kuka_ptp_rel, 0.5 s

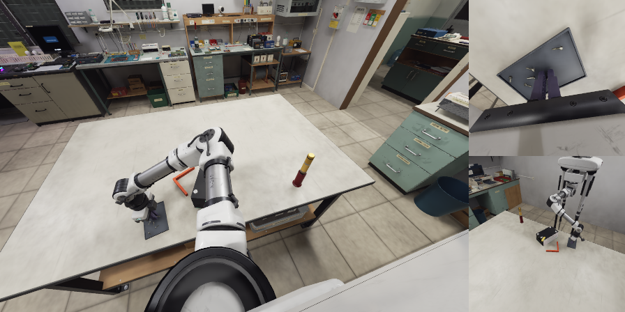R joints 16 91 -116 104 -95 69 8, 635 232 16, -1 -8 -100, 99 -17 0, 6. Torso joints 689. Base. Head -17 47. Camera 246 -24 721, 66 -20 -73, -29 -96 0

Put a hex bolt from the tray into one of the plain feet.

PTP_REL {A1 2.59, A2 1.75, A3 1.95, A4 2.85, A5 0.98, A6 -0.43, A7 -0.88}
GRIP(0.0)
